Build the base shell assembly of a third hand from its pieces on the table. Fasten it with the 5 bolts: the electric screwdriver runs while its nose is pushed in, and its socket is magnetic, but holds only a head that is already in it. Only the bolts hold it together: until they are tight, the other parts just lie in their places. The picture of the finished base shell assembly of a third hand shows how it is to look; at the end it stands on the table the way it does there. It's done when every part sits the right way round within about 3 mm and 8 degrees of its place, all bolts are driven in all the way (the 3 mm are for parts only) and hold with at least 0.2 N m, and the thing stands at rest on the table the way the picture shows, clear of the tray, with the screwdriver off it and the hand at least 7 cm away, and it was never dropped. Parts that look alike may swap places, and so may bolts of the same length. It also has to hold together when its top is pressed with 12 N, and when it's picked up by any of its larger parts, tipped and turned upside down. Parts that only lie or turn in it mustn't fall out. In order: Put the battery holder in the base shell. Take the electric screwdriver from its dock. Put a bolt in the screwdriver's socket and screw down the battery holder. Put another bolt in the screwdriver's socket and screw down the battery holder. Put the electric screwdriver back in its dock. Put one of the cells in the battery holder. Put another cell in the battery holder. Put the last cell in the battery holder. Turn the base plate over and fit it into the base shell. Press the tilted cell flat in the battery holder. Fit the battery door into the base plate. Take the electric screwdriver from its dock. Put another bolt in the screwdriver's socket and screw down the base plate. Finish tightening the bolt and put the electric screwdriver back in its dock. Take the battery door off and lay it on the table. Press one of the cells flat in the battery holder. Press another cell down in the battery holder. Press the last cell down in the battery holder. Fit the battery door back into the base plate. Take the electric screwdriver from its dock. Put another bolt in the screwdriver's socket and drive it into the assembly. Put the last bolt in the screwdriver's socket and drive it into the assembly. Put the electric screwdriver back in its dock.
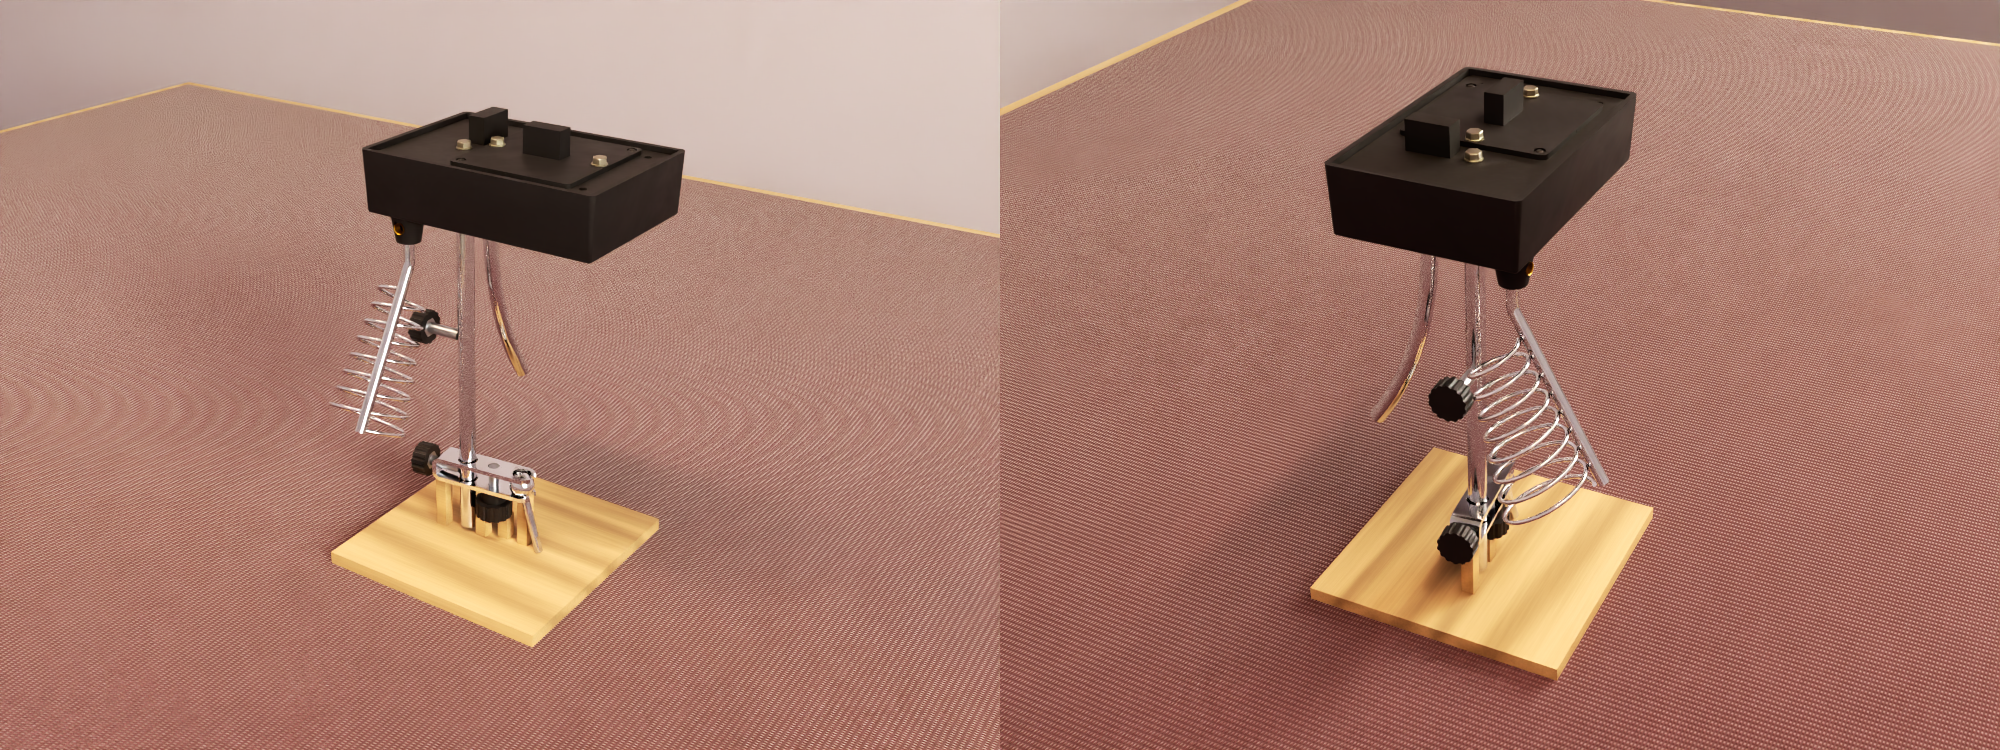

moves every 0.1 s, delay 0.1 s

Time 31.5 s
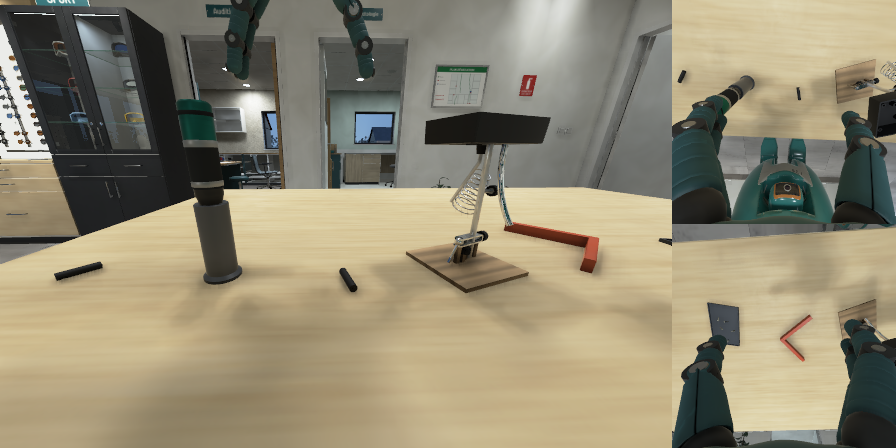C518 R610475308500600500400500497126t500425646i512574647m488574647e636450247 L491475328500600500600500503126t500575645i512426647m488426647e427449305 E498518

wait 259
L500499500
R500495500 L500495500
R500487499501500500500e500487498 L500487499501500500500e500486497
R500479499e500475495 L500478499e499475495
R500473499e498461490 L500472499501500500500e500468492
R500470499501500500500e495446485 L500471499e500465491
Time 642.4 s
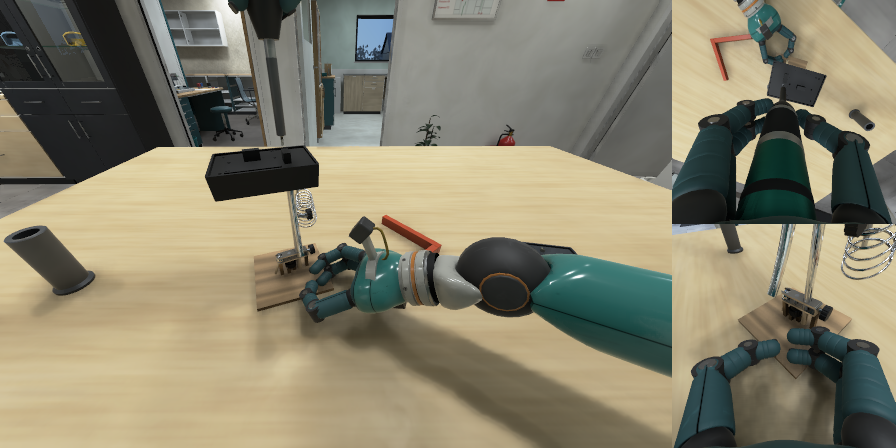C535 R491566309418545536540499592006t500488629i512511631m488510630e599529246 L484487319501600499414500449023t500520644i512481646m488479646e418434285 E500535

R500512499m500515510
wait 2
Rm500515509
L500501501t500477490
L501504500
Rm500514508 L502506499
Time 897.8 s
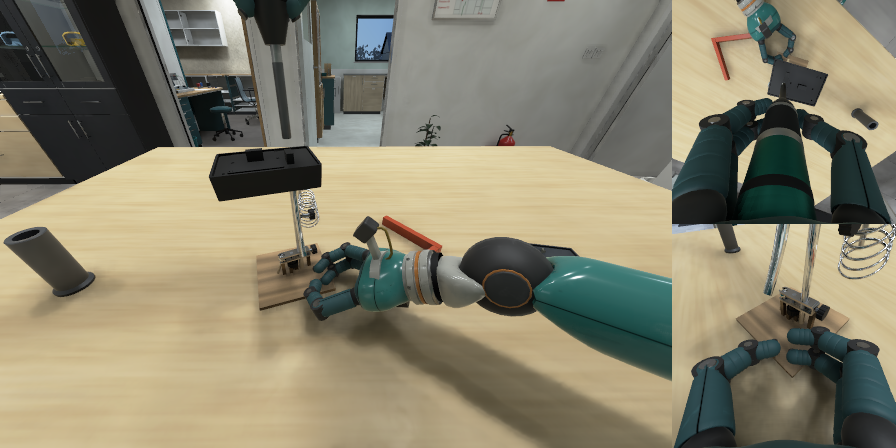C535 R492567310419545537541498591006t500488629i512511631m488510629e599530243 L485487320501600499413501450020t500518644i512480646m488482646e419442287 E500535

Rm500507507
hold
hold
Rm500507507
Rm500508507
hold
hold
Rm500509507
hold
hold
Rm500509508 Li500519493
hold
Rm500510508
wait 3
Rm500511508 L500501501
L499505499
L499508498
L499506500
Rm500511508 L500503501
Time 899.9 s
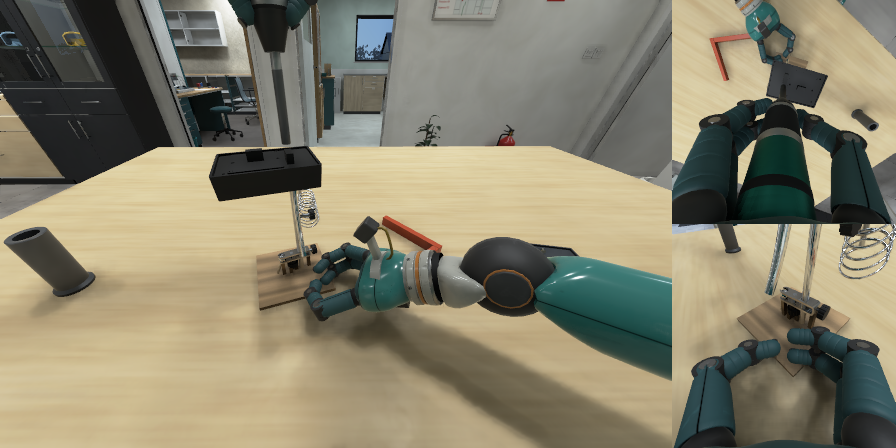C535 R492566310419545537540498591006t500488629i512511631m488510630e599530243 L485489319501600499413501450020t500518644i512480646m488482646e418443287 E500535

hold
Rm500512508
hold
hold
hold
hold
hold
Rm500512508
hold
hold
hold
hold
Rm500513509
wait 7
L500500502
L500500503
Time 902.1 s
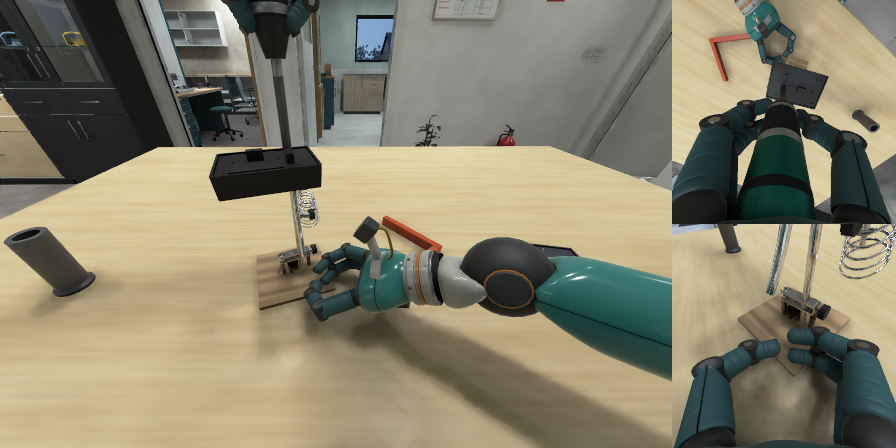C535 R492566310419545537540498591006t500488629i512511631m488511630e599530243 L485490319501600499413501450020t500518644i512480646m488482646e418443287 E500535

L499500503
hold
hold
hold
hold
hold
Rm500514509
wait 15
L500501502
hold
L500501501
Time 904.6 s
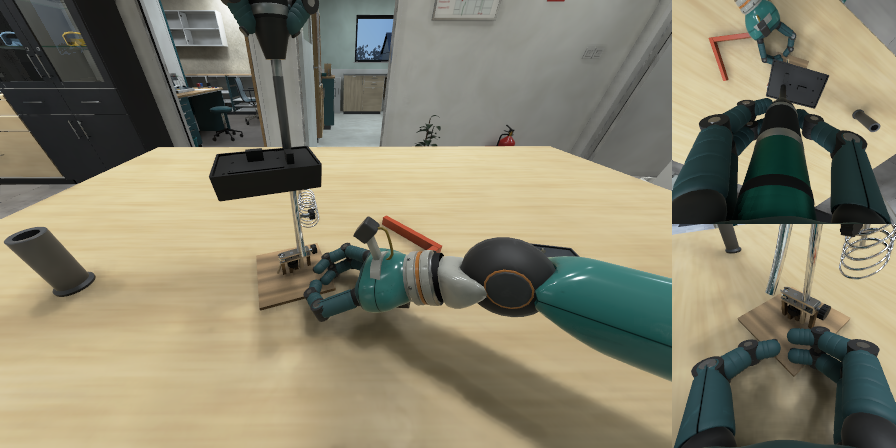C535 R492566310419545537540498591007t500488629i512511631m488511631e599530243 L485490320501600499413501450020t500518644i512480646m488482646e418443287 E500535

L500501501
hold
L499501501
L499502501
L500501502
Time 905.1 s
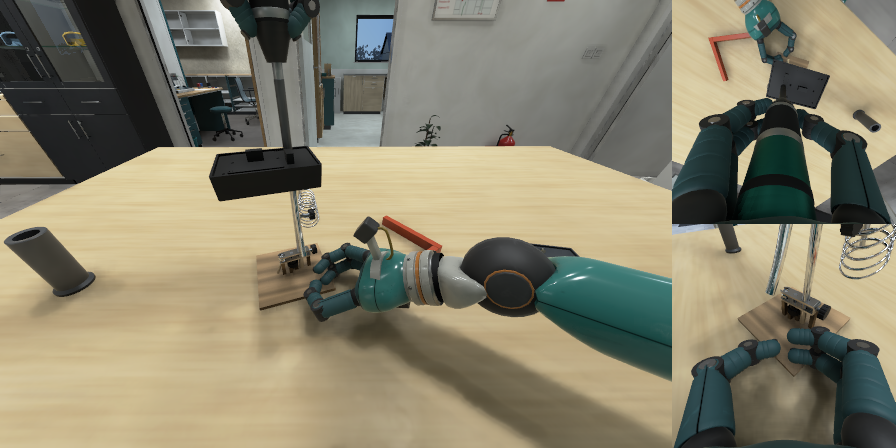C535 R492566310419545537540498591007t500488629i512511631m488511631e599530243 L485491320501600499413501450020t500518644i512480646m488482646e418444287 E500535

L500500502
L500501501
hold
hold
Rm500514508
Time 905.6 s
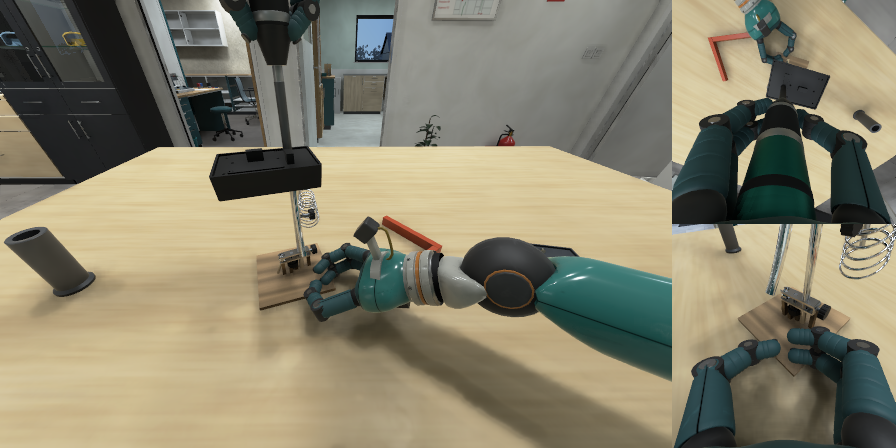C535 R492566310419545537540498591007t500488629i512511631m488511631e599530243 L485491320501600499413501450019t500518644i512481646m488482646e418444288 E500535

hold
hold
hold
R500512500 L500501502e503526506
hold
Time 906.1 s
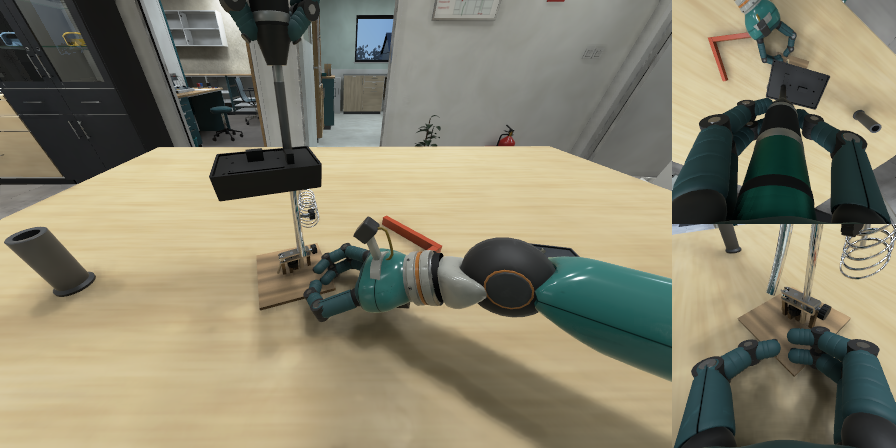C535 R492566310418545537540498591007t500488629i512511631m488511631e599530243 L485491320501600499413501450019t500518644i512481646m488482646e418444288 E500535

Lm500515494
Rm500511507 L500500501t500479491
Rm500504503 Li500524490
R502514497497499499500m500495498 Lt500488496i500526490m500506498
R502513497m500491496 L501502500t500515508i500497502m500489506
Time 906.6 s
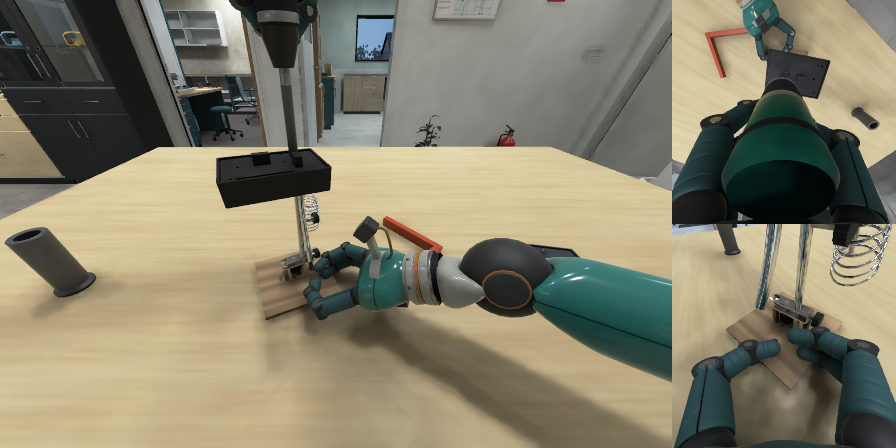C535 R492566310418544538541498591011t500488629i512511631m488521635e599531243 L484491320500600501414500450002t500505639i512479648m488494641e419450289 E500535

Rm500490495
Rm500489495 Li500491504
Rm500488495 Lm500496501
R502513495m500489496
R502513495
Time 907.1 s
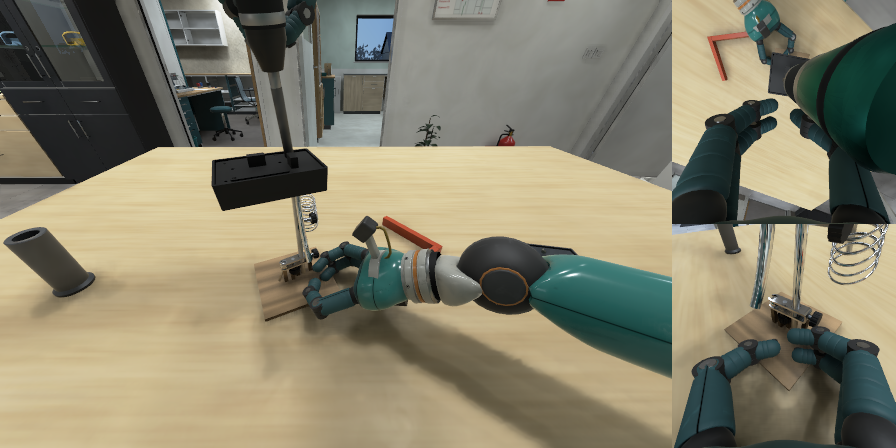C535 R492567310418544537540498592008t500488629i512511631m488514631e599530244 L485492320501600499413501450014t500516645i512485646m488485647e419451289 E500535

Rm500493499
Rm500493499
hold
Rm500494500
Rm500495500
hold
Rm500497501
hold
hold
Rm500498502
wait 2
R501514495m500499502
hold
